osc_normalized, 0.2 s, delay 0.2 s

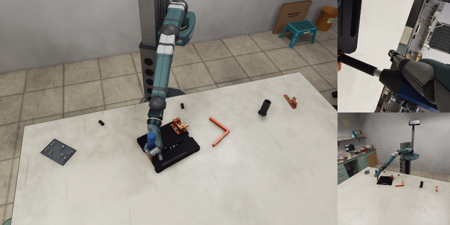R 114 -867 131, -51 -73 -46, 82 -57 0, 0, tips 67 96 78, 20 34 82, 4 31 72. Base. Camera 351 -1351 1047, -16 63 -76, 97 25 0

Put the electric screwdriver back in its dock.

[-0.004, 0.006, 0.080, 0.000, 0.000, 0.000, 1.00, 0.000, 0.000, 0.000, 0.000, 0.000, 0.000, 0.000, 0.000, 0.000, 0.000, 0.000, 0.000]
